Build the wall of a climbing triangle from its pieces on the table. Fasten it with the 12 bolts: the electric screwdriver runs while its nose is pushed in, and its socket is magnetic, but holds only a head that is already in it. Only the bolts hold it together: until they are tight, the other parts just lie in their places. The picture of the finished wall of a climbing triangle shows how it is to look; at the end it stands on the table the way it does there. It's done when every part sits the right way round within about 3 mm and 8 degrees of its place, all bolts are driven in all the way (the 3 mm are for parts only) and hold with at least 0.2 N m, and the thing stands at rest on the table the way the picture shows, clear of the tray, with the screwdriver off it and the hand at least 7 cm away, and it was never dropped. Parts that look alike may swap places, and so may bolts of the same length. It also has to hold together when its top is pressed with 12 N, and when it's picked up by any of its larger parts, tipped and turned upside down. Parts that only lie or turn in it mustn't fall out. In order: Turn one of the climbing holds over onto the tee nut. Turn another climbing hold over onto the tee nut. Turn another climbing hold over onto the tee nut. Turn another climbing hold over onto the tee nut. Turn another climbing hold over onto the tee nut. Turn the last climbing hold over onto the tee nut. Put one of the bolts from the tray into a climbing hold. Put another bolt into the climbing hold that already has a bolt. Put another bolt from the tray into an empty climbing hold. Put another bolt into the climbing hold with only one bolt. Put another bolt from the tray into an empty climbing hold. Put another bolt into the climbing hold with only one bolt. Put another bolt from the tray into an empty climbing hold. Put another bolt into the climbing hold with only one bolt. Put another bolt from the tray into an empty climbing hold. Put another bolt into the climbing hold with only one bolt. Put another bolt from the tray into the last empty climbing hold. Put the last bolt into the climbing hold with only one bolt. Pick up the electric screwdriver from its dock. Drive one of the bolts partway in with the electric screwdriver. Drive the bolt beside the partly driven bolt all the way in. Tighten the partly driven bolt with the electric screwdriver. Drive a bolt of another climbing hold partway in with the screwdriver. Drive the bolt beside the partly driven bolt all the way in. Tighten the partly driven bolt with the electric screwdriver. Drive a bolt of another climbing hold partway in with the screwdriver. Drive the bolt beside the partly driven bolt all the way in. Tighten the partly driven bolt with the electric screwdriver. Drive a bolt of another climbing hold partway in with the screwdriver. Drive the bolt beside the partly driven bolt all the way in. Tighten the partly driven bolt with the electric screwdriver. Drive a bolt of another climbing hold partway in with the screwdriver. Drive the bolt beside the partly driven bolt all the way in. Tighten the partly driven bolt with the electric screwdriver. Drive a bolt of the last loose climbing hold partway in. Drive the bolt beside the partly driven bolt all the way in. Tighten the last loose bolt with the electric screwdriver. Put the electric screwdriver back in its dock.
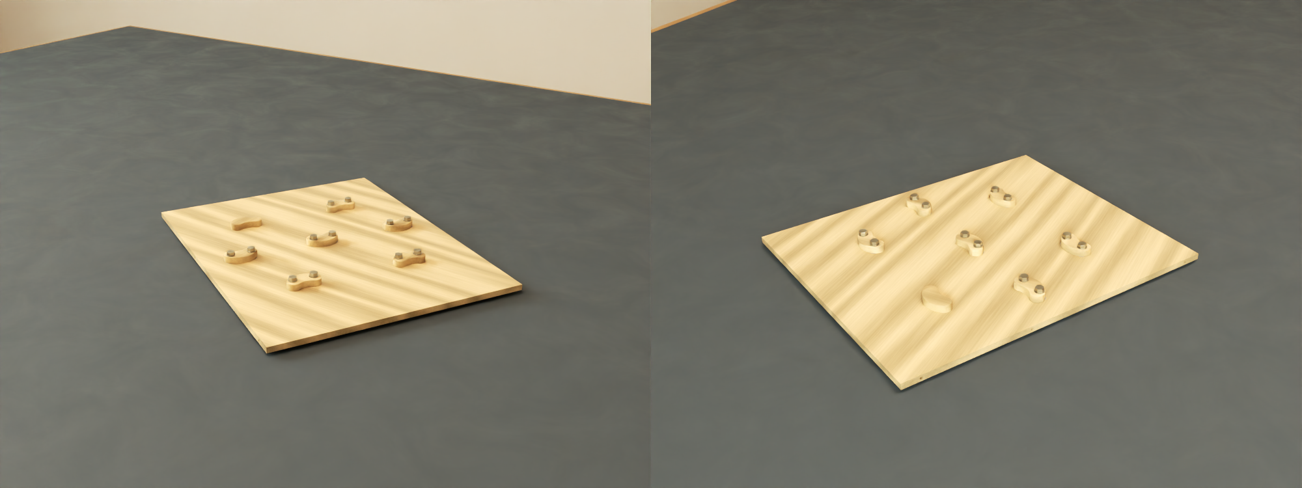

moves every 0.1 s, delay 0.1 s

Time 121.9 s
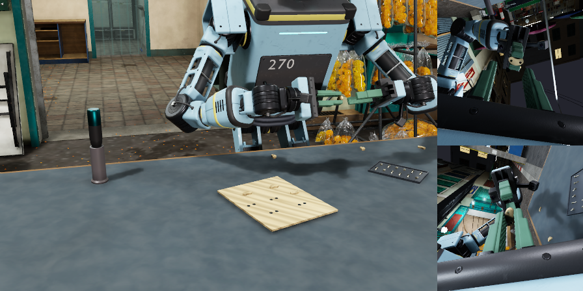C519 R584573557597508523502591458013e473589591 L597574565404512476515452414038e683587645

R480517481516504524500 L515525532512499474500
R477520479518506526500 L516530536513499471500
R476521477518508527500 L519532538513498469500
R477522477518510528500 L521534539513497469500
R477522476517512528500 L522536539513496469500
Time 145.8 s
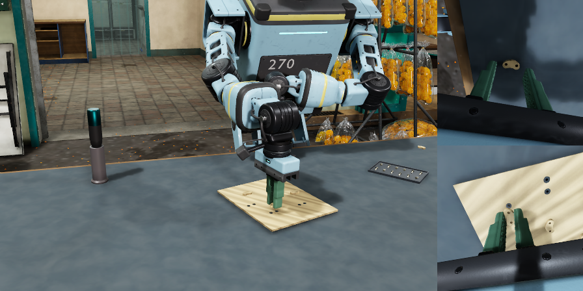C519 R534623495500600501450499587013e505561566 L546623595500600501504501400039e622575602

R500505500
R500503500
hold
hold
hold
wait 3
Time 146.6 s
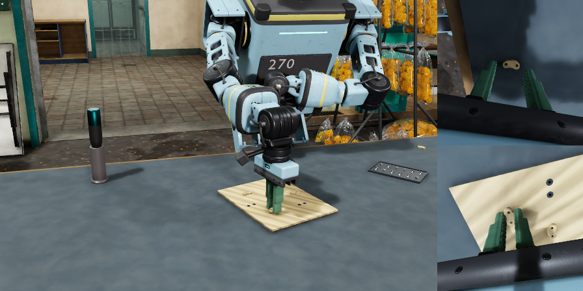C519 R534625495500600501450500587013e505561566 L546623595500600501504501400039e622575602

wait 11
R500501500
R500502500501500499500
R500503500
hold
R500502500
R500502500
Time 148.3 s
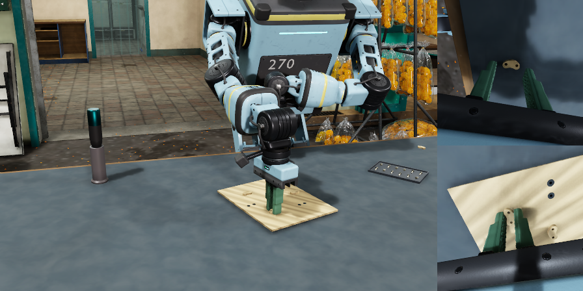C519 R534626495501600501450499587013e506561566 L546623595500600501504501400039e622575602

hold
hold
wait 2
Re502505502
hold
hold
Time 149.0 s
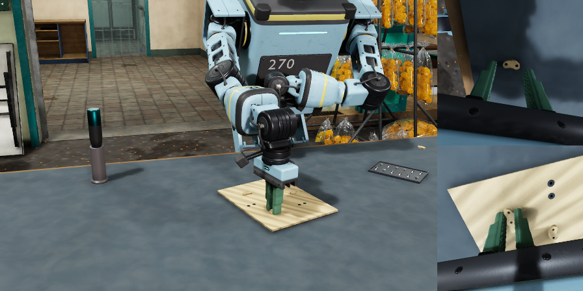C519 R534626495501600501450499587013e507562566 L546623595500600501504501400039e622575602

L500500500
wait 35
R500502500500500500515 L500501500500499500500
R500502500500500500513 L500505499500497500500
L500509499499496500500
L501510499499495500500
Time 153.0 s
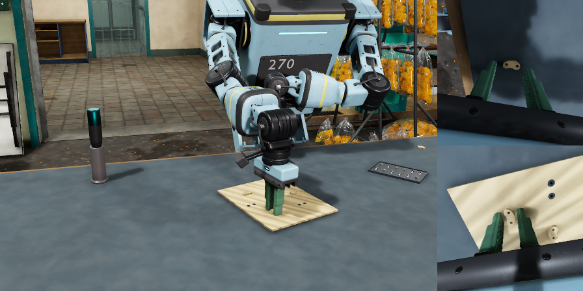C519 R534626495501600501450499587026e507562566 L546625595500600501507501400039e622576603

L501509499500495500500
L500508499500497500500
L499505499
L500502500
L500501500500500500495
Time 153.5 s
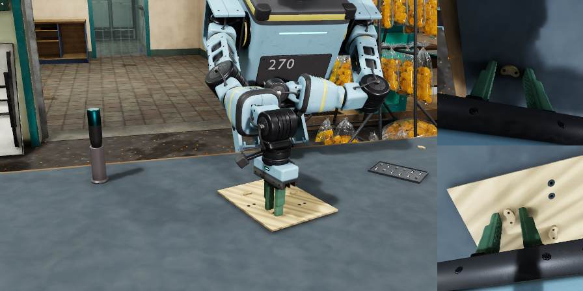C519 R534626495501600501450499587026e507562566 L546628595500600500512500401039e622578604

hold
hold
L500501499500500500495
hold
L500501500500500500495
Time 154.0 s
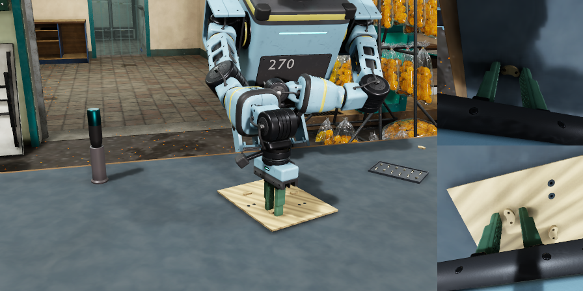C519 R534626495501600501450499587026e507562566 L546628595500600500512500401029e622578604

hold
L500501500500500500495
hold
hold
hold
hold
hold
L500501500500500500505
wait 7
Re510511505 Le496519514
hold
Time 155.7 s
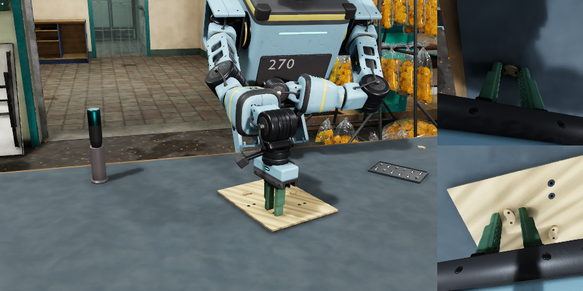C519 R534626495501600501450500587026e508563567 L546628594500600500512500401025e622581606

hold
hold
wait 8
R500500501
R500498501 L500498500
R499495500 L501494500
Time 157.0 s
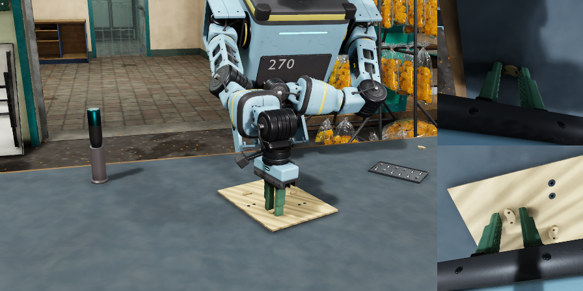C519 R534626495501600501450499587026e509565567 L546628595500600500512500401025e621583607

R500490500 L501488499e502490493
R502487501500500499500 L501484499e504484489
R505485506501498496500 L504481496499498504500
R509485512502496492500 L508479492498496509500
R516482520503493486500 L515476487497493517500
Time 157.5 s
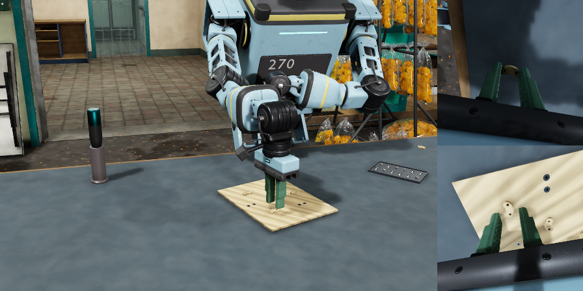C519 R535620497505600502449501586026e505567568 L547620593496600499514499401025e627578604

R523479528503491480500 L520472482496491523500
R527476534503489476500 L524468479497489528500
R529474538503488474500 L524466477497489530500
R530473539502488473500 L526466478498489531500e550518535
R530472539501488472500e487523519 L528465478499489532500
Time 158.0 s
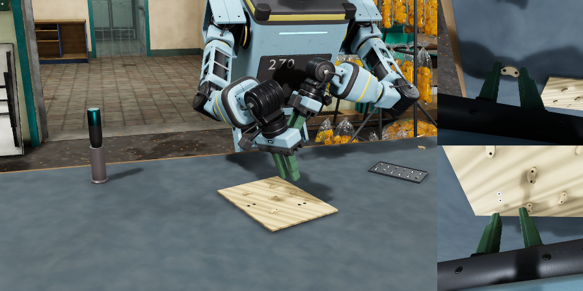C519 R549607514543590510438521575026e496581577 L559604583451587488532505405025e656585616

R529471538500489472500e486520518 L529466478501491532500
R529470537499490471500 L530466477501492532500
R529470537498491471500 L531467476502493532500
R529469538497492471500 L532467476503494533500
R528469538496493470500 L531469477504495532500
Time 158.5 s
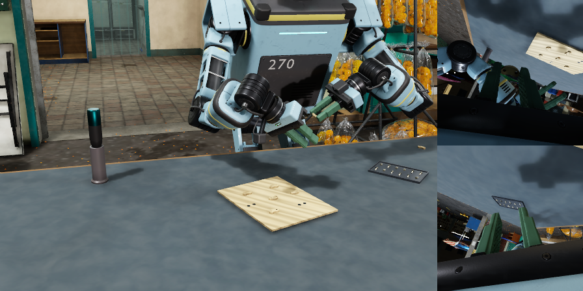C519 R564591534579558519445556562026e494594589 L575585570414546480536529411025e672591635

R527469537496494470500 L529472478504496531500
R526470535495496471500 L524477481503497526500
R525471533495497473500 L519482485503498520500
R522476528496498478500 L511488491502499512500
R518482521497499483500 L505494495501500506500
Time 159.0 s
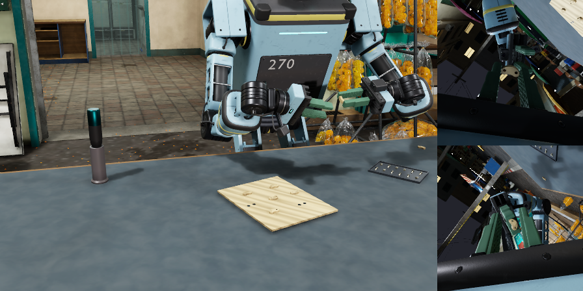C519 R577577552596517523473581552026e502605602 L588572561403506476523548416025e669597641

R513489514498500489500 L501498498500500503500
R510494509499500494500
R508498505
R506499502
R503500500
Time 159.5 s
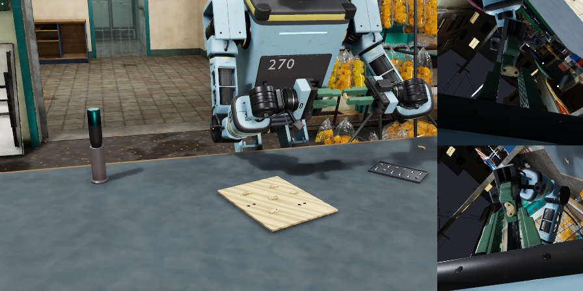C519 R585571559597501524488587548026e509608609 L589571560403500476521550416025e667598641

hold
hold
hold
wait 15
R504500501500500499500
R508500502
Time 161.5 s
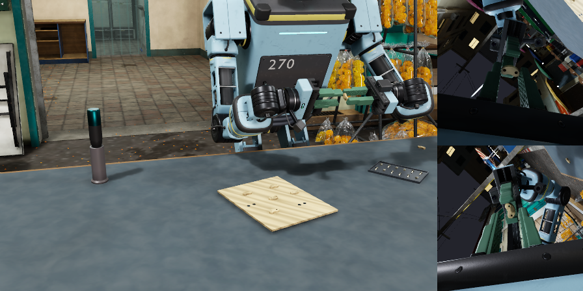C519 R586571559597500524488587549026e510608610 L589571560403500476521550416025e667598641

R510501503
R509501503500500499500
R507501502
R505500501
hold
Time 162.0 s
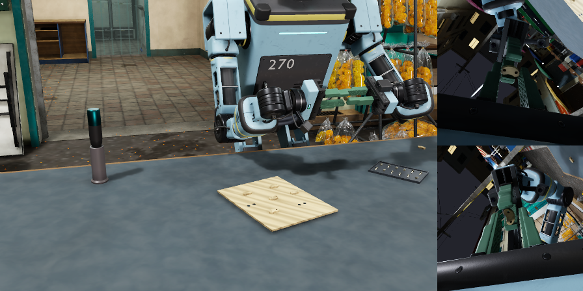C519 R590571560597499524489587549026e512609610 L589571560403500476521550416025e667598641

R500500500500500500496
R500500500
R500500500500500500496
R500500500500500500496
R500500500500500500496
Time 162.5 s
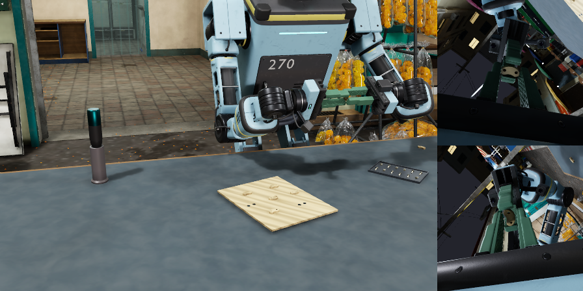C519 R590571560597499524489587549018e512609610 L589571560403500476521550416025e667598641

R500500500500500500496
R500500500500500500496
R500500500500500500496
hold
R500500500500500500497
R500500500500500500497
R500500500500500500497
R500500500500500500497
R500500500500500500497
R500500500500500500497
R500500500500500500506
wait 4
Re470496488
hold
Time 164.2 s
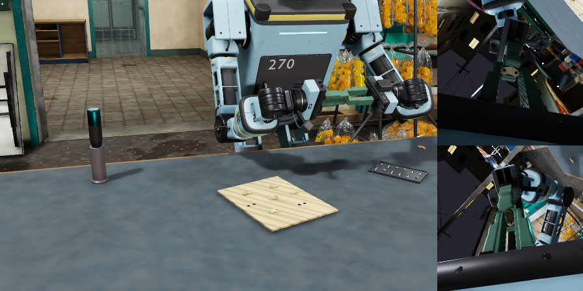C519 R590571560597499524489587549013e512609610 L589571560403500476521550416025e667598641

hold
hold
hold
hold
L500500500500500500514
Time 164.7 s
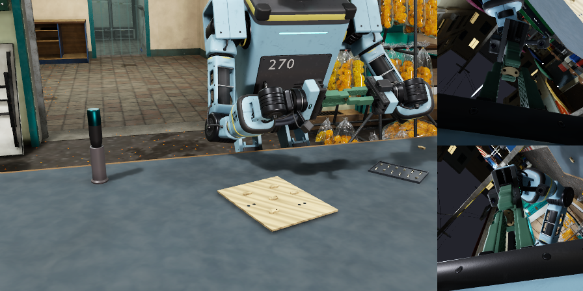C519 R590571560597499524489587549013e505608608 L589571560403500476521550416025e667598641

L500500500500500500513
hold
hold
R499500500 L501500500
R498500500 L504500501
R496500499 L507500501
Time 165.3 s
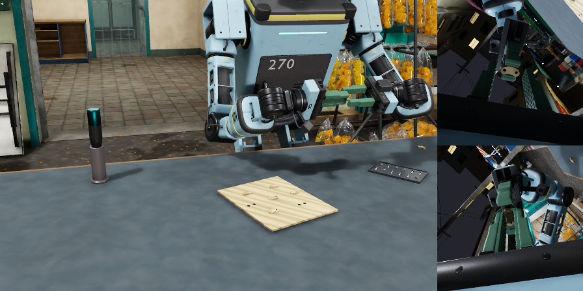C519 R590571560597499524489587549013e504608608 L590571560403500476521550416038e668598641

R494500498 L510499503
R492501497501500502500 L513500505500500499500
R491505493502500506500 L516503508501500496500
R490509487502500511500 L520507512502500492500
R488515479503501518500 L526511517503500487500
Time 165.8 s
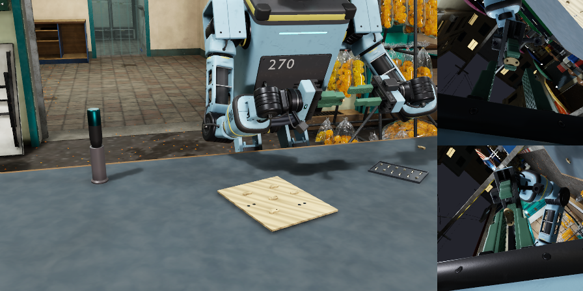C519 R586572559597502523486586550013e502607606 L596571562403503476522550416038e672597644

R485521473505502525500 L531515522504500483500
R483525469506503529500 L534518525505501480500
R482527467506505530500 L536521525505501479500
R480528466505507531500 L538521525505500479500
R479529467504508531500 L539521527505500478500
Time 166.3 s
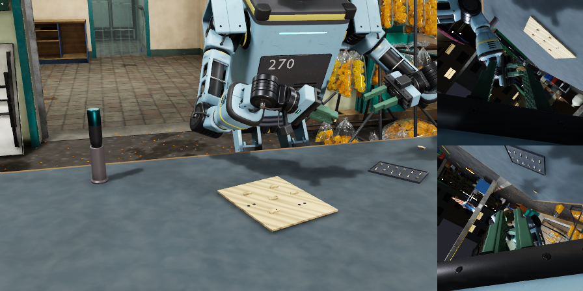C519 R577585542585548521450562560013e492592587 L615581575411539478540545420038e692583657

R479530466503509530500 L540521527505501478500
R478531465502510530500 L540523527506501478500
R478531465501511530500 L540524527506501478500
R479531465500511530500 L540525527505501479500
R479532466498512529500 L541526527505500479500
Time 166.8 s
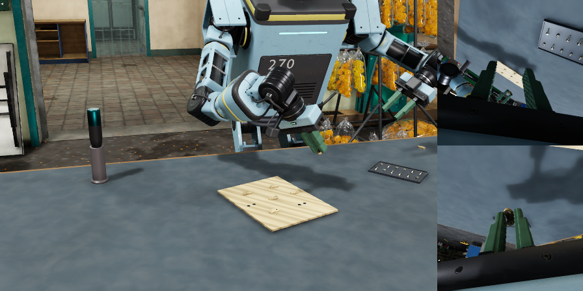C519 R565602523549586512438525574013e496577574 L637593590435574484556533424038e703567670

R479532468497513528500 L541526528505500478500
R480529471496512525500 L540527529506501478500
R483525476496510521500 L539528528506501478500
R489520483497507515500 L539529528505500478500
R494516490497504509500 L538527528505500479500
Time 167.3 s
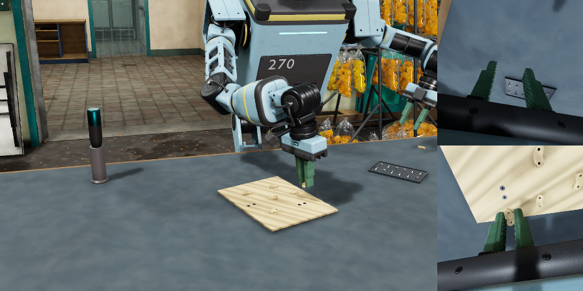C519 R554618508506600503449501586013e507569569 L659608605470595492565515426038e708553680

R498512495498501504500 L536525526505501481500
R499511499 L531522522504501484500
R500509500500500500500 L521517516503500489500
R500509501 L512513510502500493500
R501506501 L506510504501500496500
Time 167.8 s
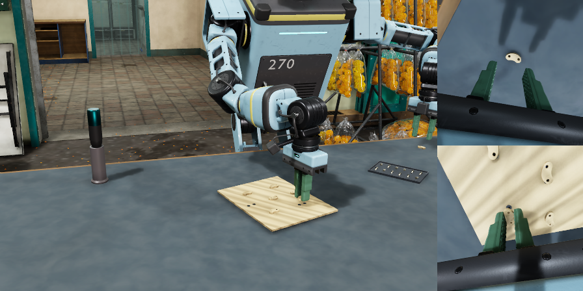C519 R552624506500600500451500587013e509570570 L675620616498600499567501426038e709547684

R501504500 L502508501
L500505501
L500503500
L499502500
hold
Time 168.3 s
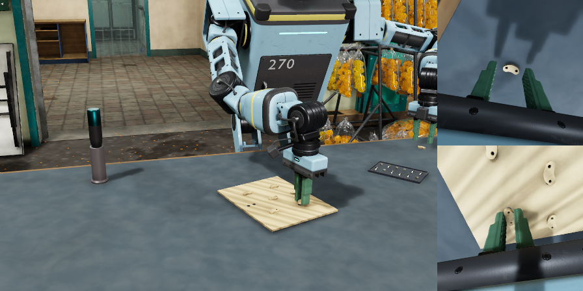C519 R553625506500600500451500587013e510570570 L676623617500600500567499426038e709548684

L500500500
hold
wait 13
R500502500
R501503500
R501503501
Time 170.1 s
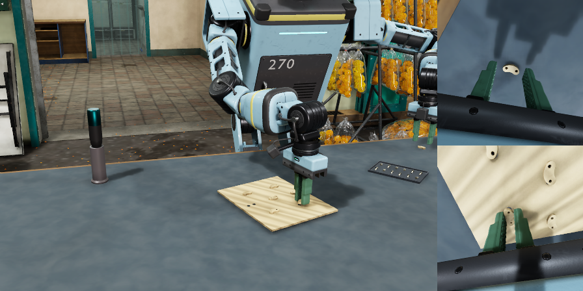C519 R553626506501600500451500587013e510570570 L676623617500600500567499426038e709548684

R500502500
R499502500500500499500
R500502500
hold
hold
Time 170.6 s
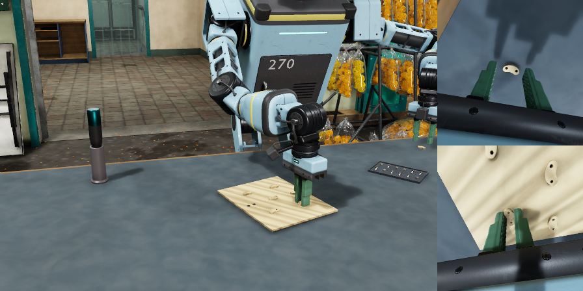C519 R553626506501600500451501587013e510570570 L676623617500600500567499426038e709548684

hold
hold
Re505505503
hold
hold
hold
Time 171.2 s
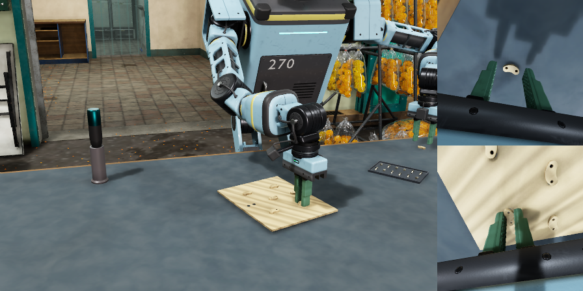C519 R553626506501600500451500587013e511571571 L676623617500600500567499426038e708548684

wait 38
R500502500500500500515
R500502500500500500513 L499506497500504500500
L497512494501510500500
L498513495501509500500
L500509497
L500505499
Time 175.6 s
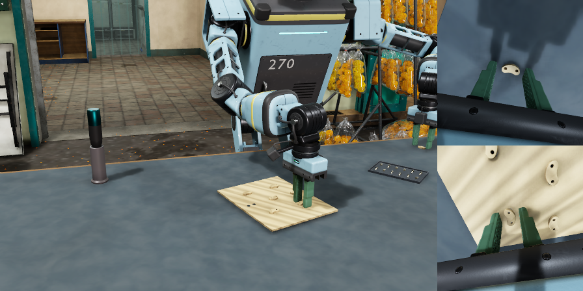C519 R553626506501600500451500587026e511571571 L675628615500600501559500419038e707555683

L500502500500500500495
hold
hold
hold
hold
L500501501500500500495
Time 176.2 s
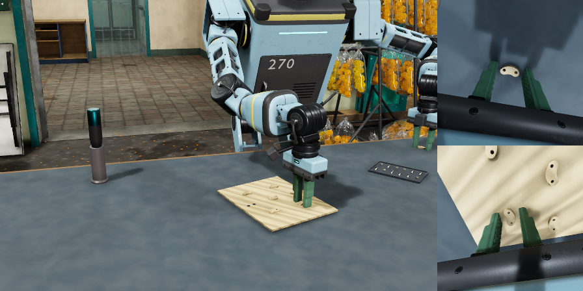C519 R553626506501600500451501587026e511571571 L675628615500600500559500419033e707555683

hold
L500501501500500500495
hold
L500501500500500500495
hold
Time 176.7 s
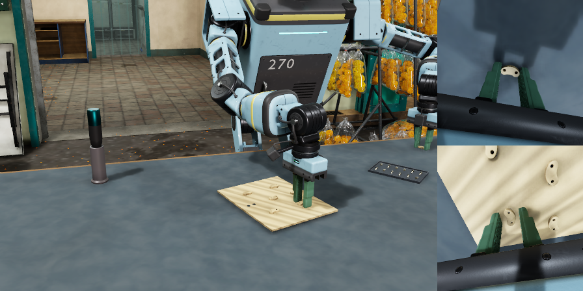C519 R553626506501600500451500587026e511571571 L675628615500600500559500419026e707554683

hold
hold
hold
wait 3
Re517514510
hold
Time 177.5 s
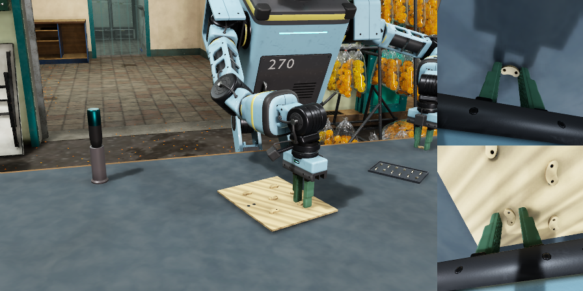C519 R553626505501600500451501587026e513573572 L675628615500600500559500419025e707554683

hold
hold
hold
hold
hold
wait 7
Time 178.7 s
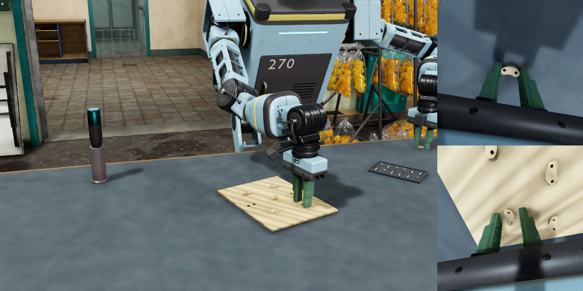C519 R553626506501600500451500587026e515575573 L675628615500600500559500419025e707554683

hold
R500499500 L500499500
R500496501 L500496500
R500491500 L500490500
R500488500 L500485500
R502485503501498498500 L497483497500500502500
R504485507501495494500 L491483493499501505500
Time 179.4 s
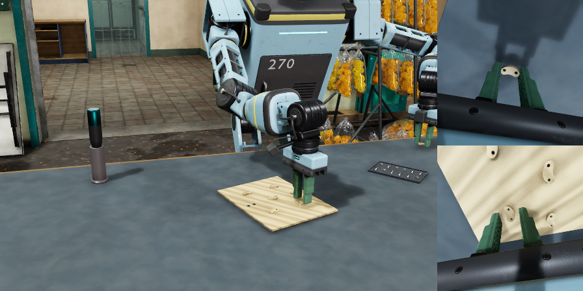C519 R553622506502600500451500587026e514574573 L675624615500600500559500419025e708551683

R508484514502490488500 L482482488498502509500
R513481521503485482500 L472480482496503514500
R517477527502482477500 L465478477495505517500
R519474530500480474500 L460477474494505519500
R519473531498480473500e482518513 L459476473493505521500
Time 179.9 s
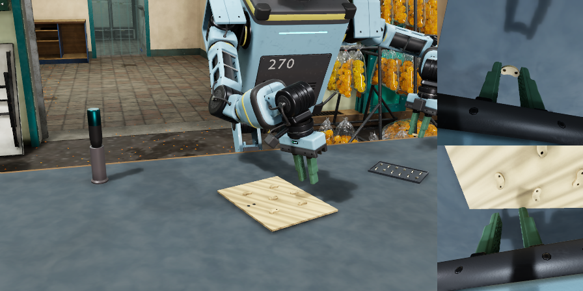C519 R559612517531595507433517572026e506584578 L661613606477597495553508415025e707557678

R518473531497480472500e478515512 L460475473492505521500e492525485
R517473532496481471500e476514513 L460475473492504520500
R517472532494483471500 L459476474492504520500
R517470532492484470500 L458475474492504520500
R518468531491486469500 L458476474492504520500
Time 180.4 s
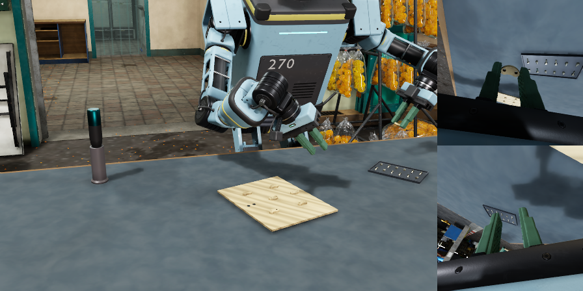C519 R568598532567572516430555546026e498591585 L641600593444582486542514410025e702568670

R516468530489488469500 L459476474491503520500
R515468530488489469500 L460476475490503520500
R515469529488491469500 L460476475490503519500
R514471528488494470500 L460477474491502519500
R513476524489497474500 L459478474491502519500
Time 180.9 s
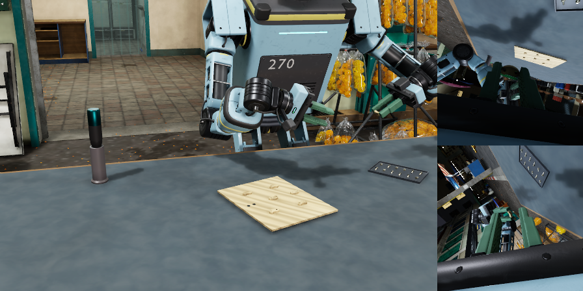C519 R577581549593530523466593517026e501602598 L618587579417553480530512405025e692583658

R512480520491498480500 L460478473490502520500
R511486514494499486500 L462478473490501519500
R510492509497499492500 L464480474490500518500
R508496505498500496500 L469482478491500516500
R506499503499500499500 L477486484493500513500
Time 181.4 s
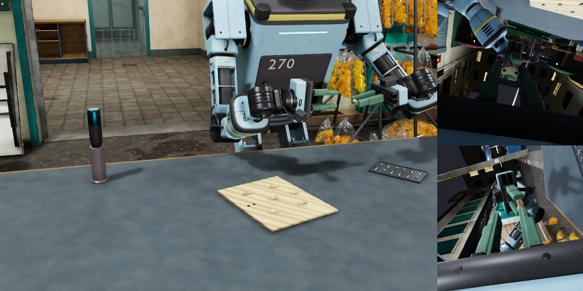C519 R583571558597501524499600501026e509608609 L595574564404513477524503403025e669598643

R504500502 L486490490496500508500
R502500500 L493495495498499504500
L497498498499499502500
hold
hold
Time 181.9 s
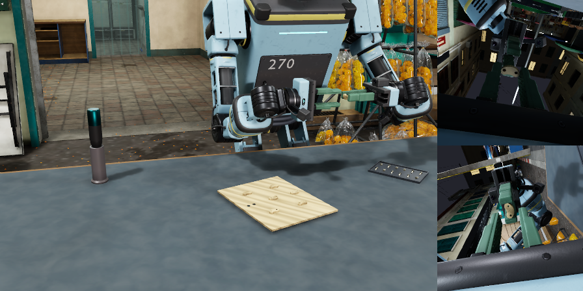C519 R585571559597501524499600500026e509608609 L589570560403500476524501403025e663600641

hold
L500500500
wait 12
R501500501
R505500502501499499500
R509500503501498499500
R510499502
R509499502500499499500
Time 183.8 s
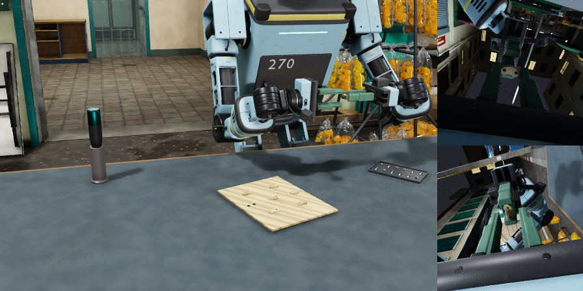C519 R587571560597500526500600501026e511608609 L589570560403501476524501403025e663600641

R507500502501499499500
R505500502
hold
R500500500500500500496
R500501500
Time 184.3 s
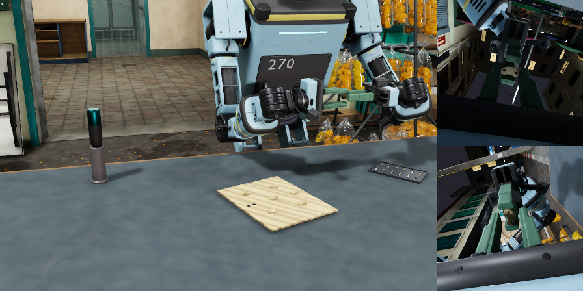C519 R590571560596499527501600502026e513608609 L589570560403501476524501403025e663600641

R500501500500500500496
hold
R500500500500500500496
hold
R500500500500500500496
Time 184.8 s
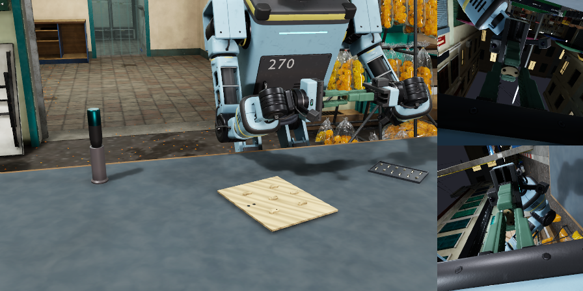C519 R590571560596499527501600502014e513608609 L589570560403501476524501403025e663600641

hold
R500500500500500500497
R500500500500500500497
R500500500500500500497
R500500500500500500497
R500500500500500500497
R500500500500500500497
R500500500500500500497
R500500500500500500497
R500500500500500500497
R500500500500500500497
R500500500500500500497e473496488
R500500500500500500497
R499500500500500500506
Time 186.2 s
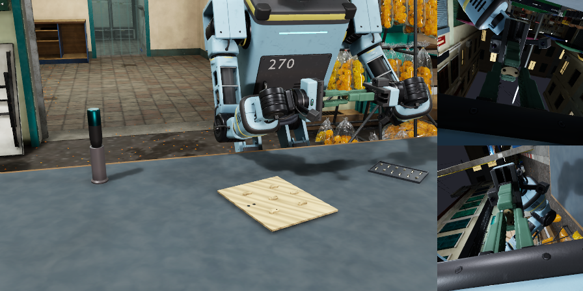C519 R590571560596499527501600502013e506607607 L589570560403501476524501403025e664600641

R500500500
hold
hold
L500500500500500500515
L500500500500501500513
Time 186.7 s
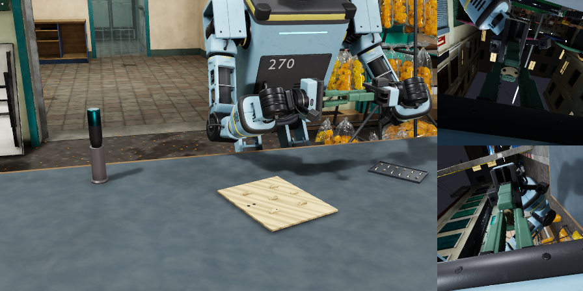C519 R590571560596499527501600502013e506607607 L589570560403501476524501403025e663600641

hold
hold
R499500500 L501500500
R497500500 L504500501
R495500499 L508500502
